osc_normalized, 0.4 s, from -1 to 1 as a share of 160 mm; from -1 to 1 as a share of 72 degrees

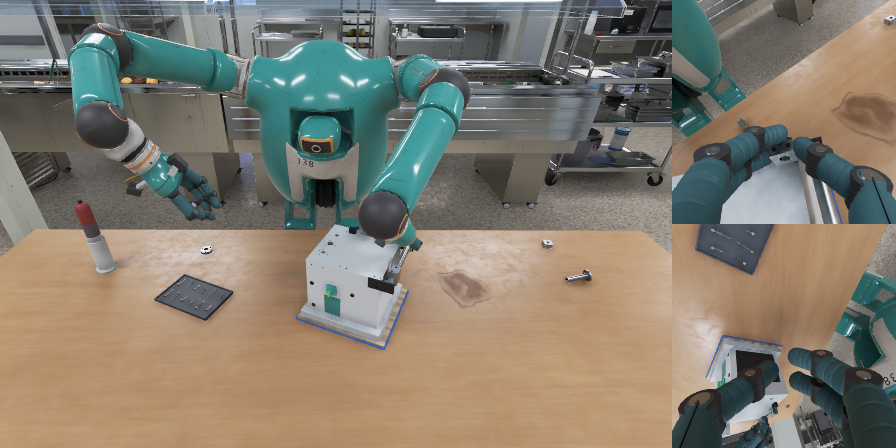R 449 -217 230, -31 48 -82, -95 -17 26, 8, tips 0 -13 145, 12 12 147, -12 12 146. L 450 169 175, -73 26 -63, 54 78 -31, 9, tips 0 16 145, 12 -5 146, -12 -16 147. Base. Camera 1094 40 607, -84 0 -54, 0 100 0

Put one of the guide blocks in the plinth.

[0.000, 0.000, 0.000, 0.000, 0.000, 0.000, 0.87, 0.000, 0.000, 0.000, 0.000, 0.000, 0.000, 0.000, 0.000, 0.000, 0.000, 0.000, 0.000, 0.000, 0.000, 0.000, 0.83, 0.000, 0.029, 0.007, 0.000, -0.010, 0.000, 0.000, -0.046, 0.011, 0.000, 0.000, 0.000]
